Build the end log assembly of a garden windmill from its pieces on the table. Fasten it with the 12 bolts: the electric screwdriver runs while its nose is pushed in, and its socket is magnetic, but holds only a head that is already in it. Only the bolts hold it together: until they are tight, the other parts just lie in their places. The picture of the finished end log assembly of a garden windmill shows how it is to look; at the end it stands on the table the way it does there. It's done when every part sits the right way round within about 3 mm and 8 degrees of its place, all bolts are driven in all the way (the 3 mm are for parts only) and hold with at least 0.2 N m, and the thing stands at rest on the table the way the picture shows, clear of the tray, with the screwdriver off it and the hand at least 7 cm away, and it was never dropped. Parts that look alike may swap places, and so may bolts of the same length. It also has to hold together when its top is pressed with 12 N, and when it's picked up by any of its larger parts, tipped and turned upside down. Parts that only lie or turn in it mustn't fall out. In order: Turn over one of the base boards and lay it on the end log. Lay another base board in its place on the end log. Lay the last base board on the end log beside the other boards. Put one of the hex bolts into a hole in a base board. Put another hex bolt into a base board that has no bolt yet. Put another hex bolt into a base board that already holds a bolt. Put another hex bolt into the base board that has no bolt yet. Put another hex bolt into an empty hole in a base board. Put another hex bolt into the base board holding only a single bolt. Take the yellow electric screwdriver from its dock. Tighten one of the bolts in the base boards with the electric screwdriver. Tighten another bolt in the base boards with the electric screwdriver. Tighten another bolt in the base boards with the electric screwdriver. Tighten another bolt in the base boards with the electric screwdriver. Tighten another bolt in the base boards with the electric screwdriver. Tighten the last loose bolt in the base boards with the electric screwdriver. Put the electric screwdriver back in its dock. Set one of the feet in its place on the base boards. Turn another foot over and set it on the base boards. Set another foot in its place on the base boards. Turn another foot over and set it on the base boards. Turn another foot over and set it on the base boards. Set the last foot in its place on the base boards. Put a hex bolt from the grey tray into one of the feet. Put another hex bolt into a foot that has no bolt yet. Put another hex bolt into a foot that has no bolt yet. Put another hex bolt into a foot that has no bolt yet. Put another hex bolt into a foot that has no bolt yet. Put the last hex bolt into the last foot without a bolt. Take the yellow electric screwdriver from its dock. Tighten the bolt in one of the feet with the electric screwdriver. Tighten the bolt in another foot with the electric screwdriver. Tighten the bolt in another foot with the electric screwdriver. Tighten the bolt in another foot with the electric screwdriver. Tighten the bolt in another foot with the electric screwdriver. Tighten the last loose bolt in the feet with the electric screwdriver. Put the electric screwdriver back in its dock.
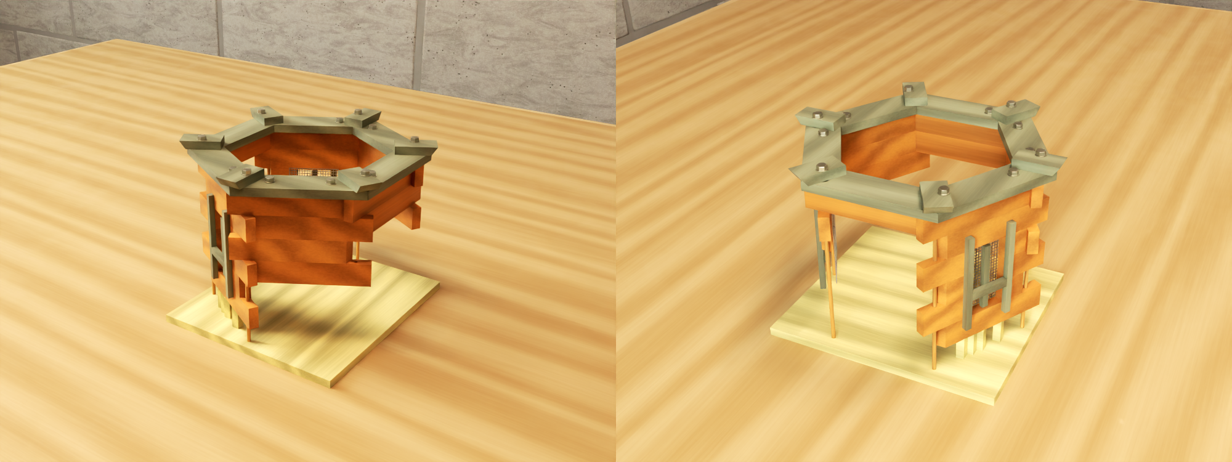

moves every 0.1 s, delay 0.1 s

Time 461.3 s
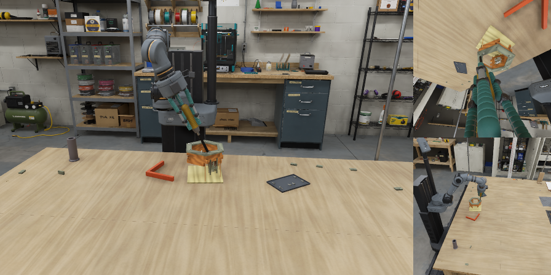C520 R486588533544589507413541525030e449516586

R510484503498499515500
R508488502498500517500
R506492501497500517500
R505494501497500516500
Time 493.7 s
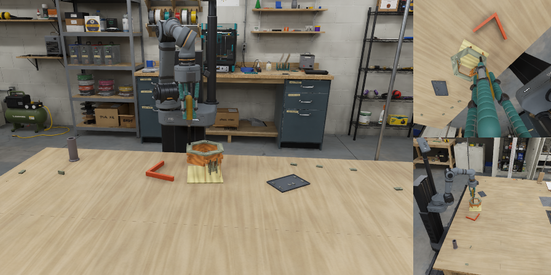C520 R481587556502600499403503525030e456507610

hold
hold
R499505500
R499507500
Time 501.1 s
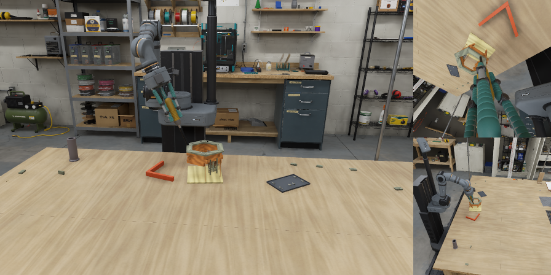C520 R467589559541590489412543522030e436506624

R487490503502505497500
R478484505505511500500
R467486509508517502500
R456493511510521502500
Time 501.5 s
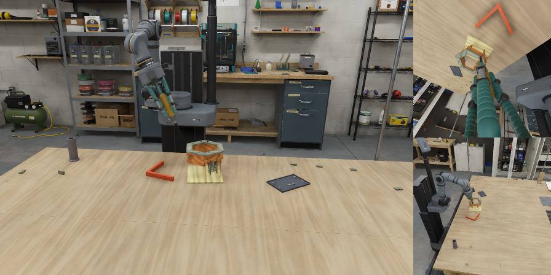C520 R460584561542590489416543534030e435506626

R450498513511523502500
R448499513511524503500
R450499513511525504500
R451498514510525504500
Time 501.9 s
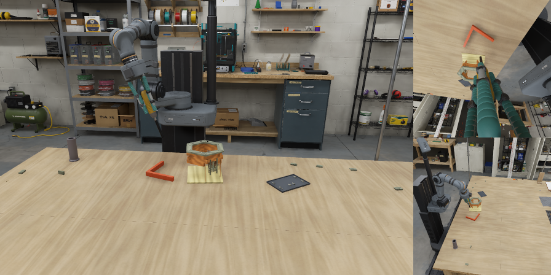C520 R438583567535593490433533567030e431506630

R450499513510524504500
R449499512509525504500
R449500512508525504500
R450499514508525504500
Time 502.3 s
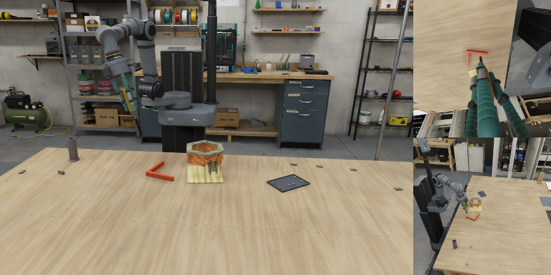C520 R417583573527596491462519590030e427506630

R450499514508525504500
R450500512507526505500
R451501513506526505500
R451500514506525505500
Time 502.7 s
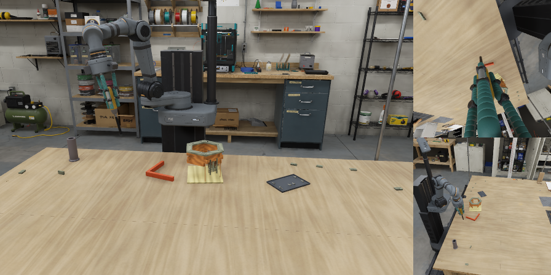C520 R395582579519598493498507600030e421507628

R451500514505525505500
R452500513505526505500
R451500513504526505500
R450500513504526505500e476507498
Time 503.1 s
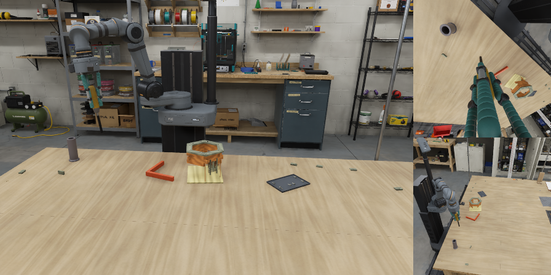C520 R374583585511599495536501593030e413509626

R450500513503525505500
R452501512502524506500
R458501510502521505500
R465500508501518505500
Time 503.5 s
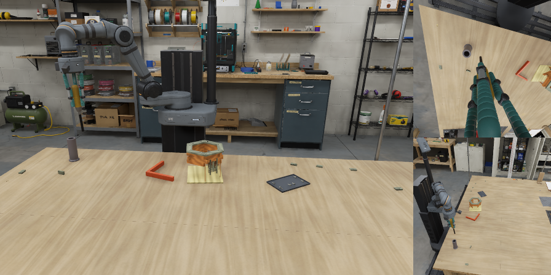C520 R353583591503600497568500573030e402512624

R474501506501513504500
R482502505500508503500
R491502502
R498500500500501501500
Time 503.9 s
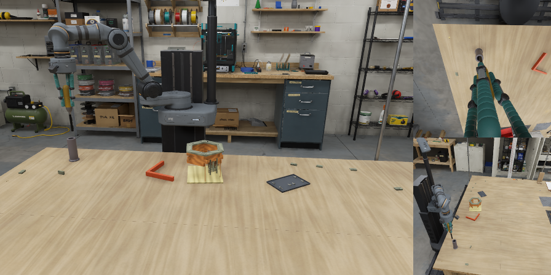C520 R342584594499600498580502560030e395515623

R500499500
hold
hold
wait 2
R500503496
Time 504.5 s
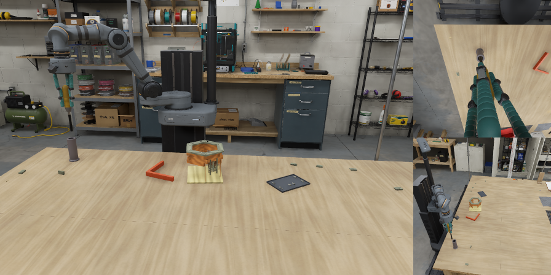C520 R342584594498600498580503560030e395516623

R499508491
R499515490
R499521493
R500525498
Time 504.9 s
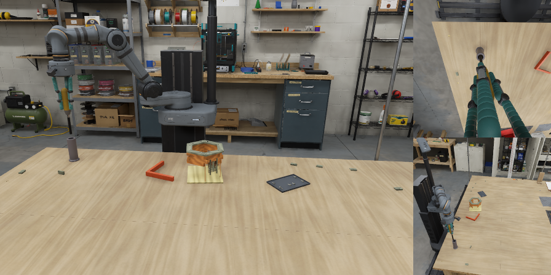C520 R342588591498600499580502560030e394517621

R500527500
R500528500
R500528500
R500526500
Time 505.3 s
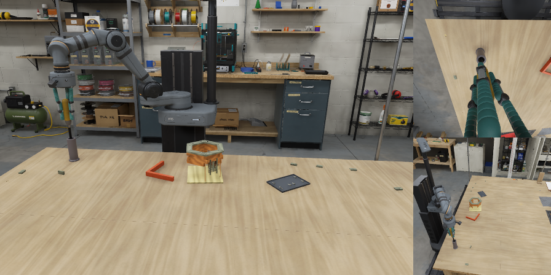C520 R342600590498600498580503560030e394517620

R500523500
R500518501
R501513501
R501507501
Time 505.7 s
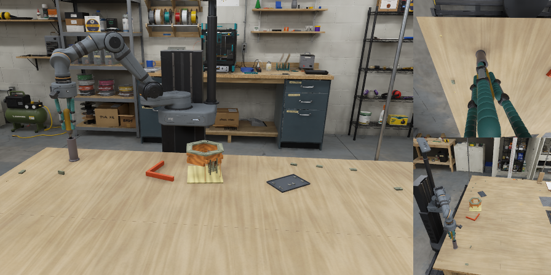C520 R341611590498600498580503560030e392519618

hold
hold
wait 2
R500500499
R501502499
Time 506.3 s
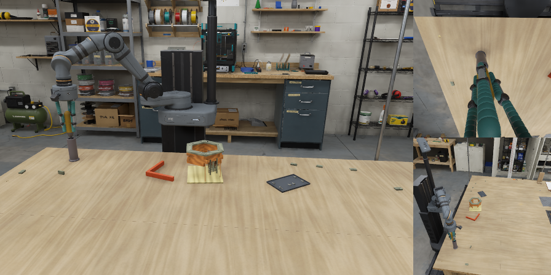C520 R342613590498600498580503560030e392519618

R501504498
R500504499
R500504500
R500504501
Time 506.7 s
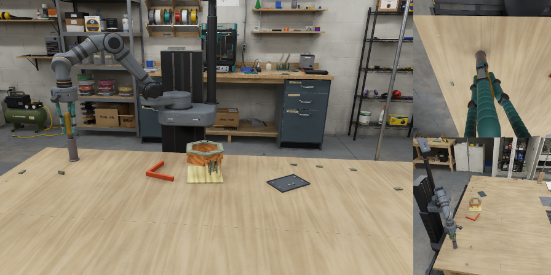C520 R342615590498600498580503560030e391520618

R500504500
R500504500
R500503500
R500503500
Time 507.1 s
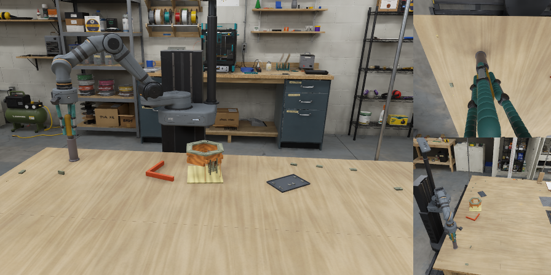C520 R342617590498600498580503560030e391520617

R500503501
R499503501
R499499500
hold
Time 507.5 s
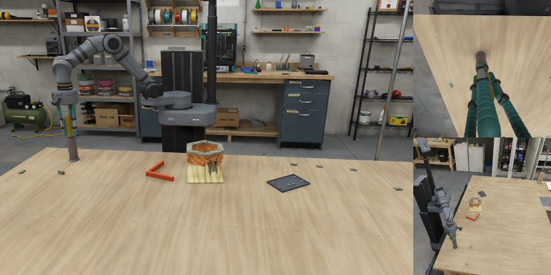C520 R342618590498600498580503560030e391520617

hold
hold
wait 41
R499500501500500500514
R499500501500500500512
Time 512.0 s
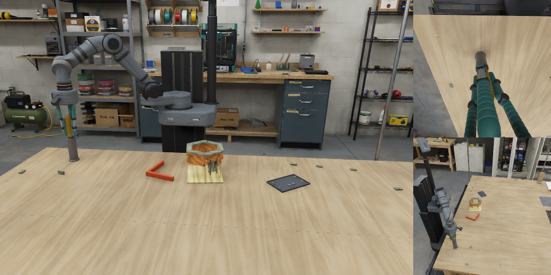C520 R342617590498600498580502560030e391520617

hold
hold
R501500500500500500513
hold
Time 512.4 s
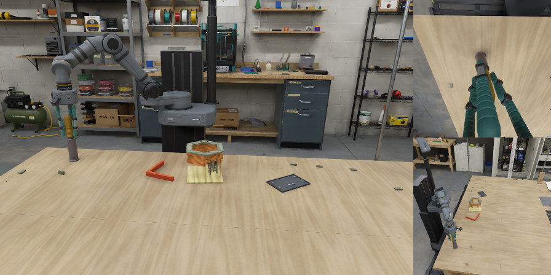C520 R342617590498600498580502560042e390520617

hold
hold
R500500500500500500505
R500494500
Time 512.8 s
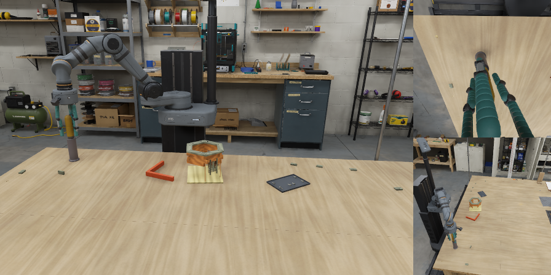C520 R342617590498600498580502560055e390520617

R501486500
R500478500
R499473500
R500468499
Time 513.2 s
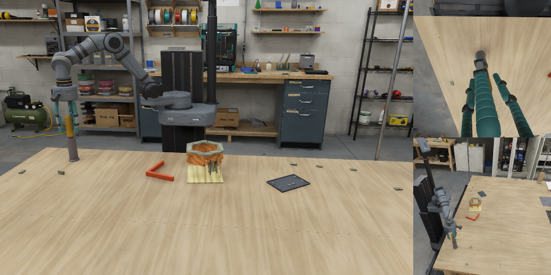C520 R342612590498600498580503560060e392519618

R502464499
R502462499
R500464500
R500473500
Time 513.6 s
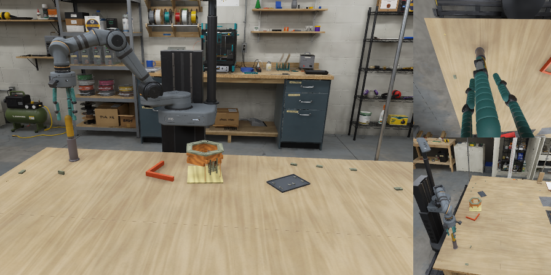C520 R342596590498600498580503560060e395517620

R500483500
R500489500
R499491501
R499495501
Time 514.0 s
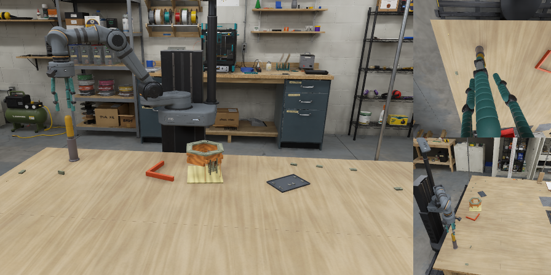C520 R342587590498600498580503560060e395517620

R499498500
hold
hold
hold
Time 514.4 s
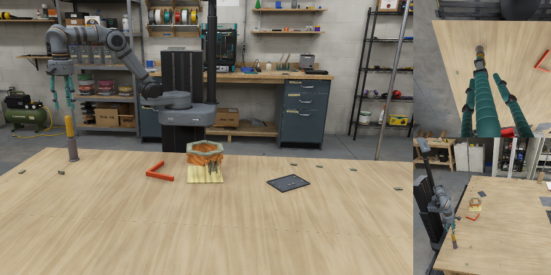C520 R342586590498600498580502560060e394517620

B500497500
B500488500
B500475500
B500463500
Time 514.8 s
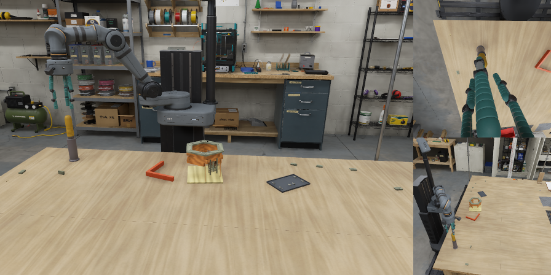C520 R339585590498600498580503560060e392517620

B500453501
B500445501
B499440501
B499437500
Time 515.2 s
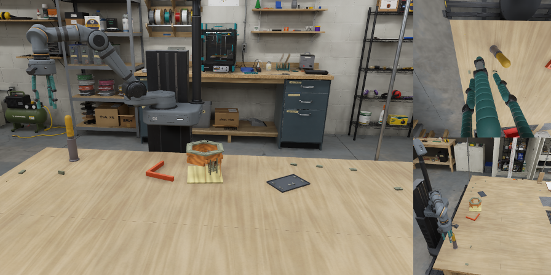C520 R318586592498600498580503560060e373517622

B500436500
B500438501
B500442501
B500449500
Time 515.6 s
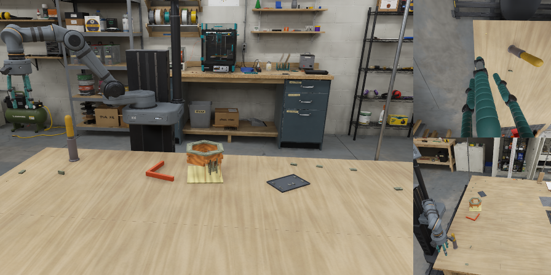C520 R290586594498600498580502560060e345517624

B499457500
B499468501
B500479501
B501491500
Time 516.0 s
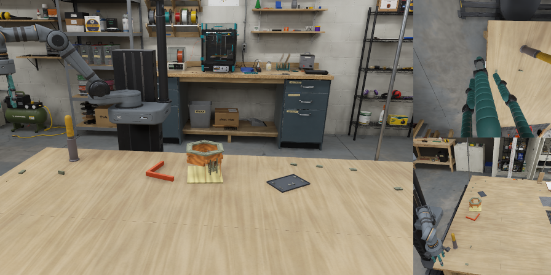C520 R273586596499600498580502561060e326517626

hold
hold
hold
hold
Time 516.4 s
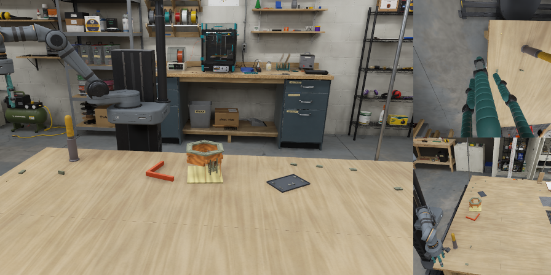C520 R272586596498600498580502561060e324517626

hold
hold
hold
hold
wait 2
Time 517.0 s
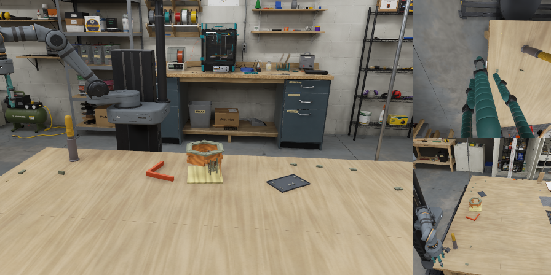C520 R272586596498600498580502561060e324517626

R501498499500499500472
R502494496500498500500
R505497491500493500500
R508513484500483500500
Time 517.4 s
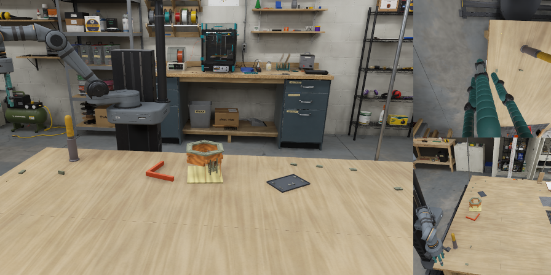C520 R272584595498600498578503563043e324517626

R510529478501474500500
R512538475501470500500
R513539474500468500500
R513538474500467501500
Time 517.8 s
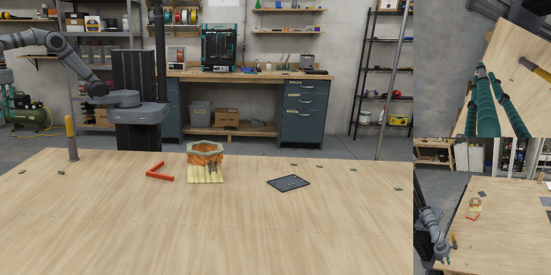C520 R277597585499600499548501588032e325518621

R512538474500467501500
R513540475500467500500
R513541476500467500500
R513540475499467500500
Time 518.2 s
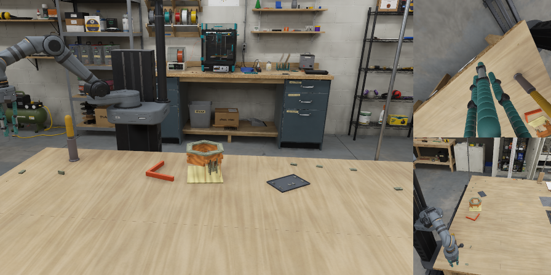C520 R282615574500600500500500600032e325522613

R513539474499468500500
R512538476500469500500
R511535478500471500500
R510530481499475500500
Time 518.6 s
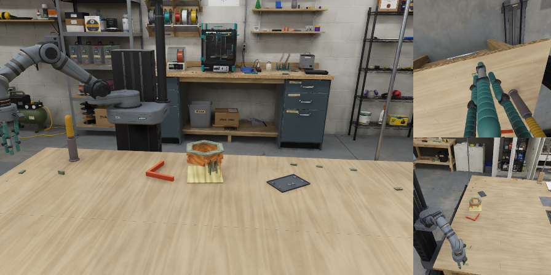C520 R288632563500600500453500588032e323530603

R508524485499481500500
R506516489499486501500
R504510493499491500500
R502505497499496500500
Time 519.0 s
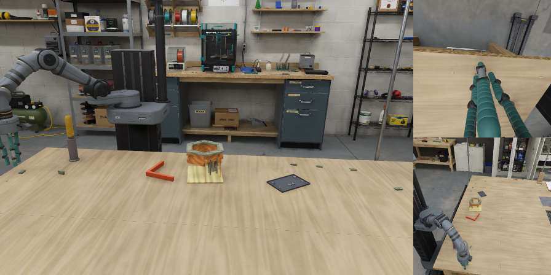C520 R291641557500600500431500573032e323536597

hold
hold
hold
hold
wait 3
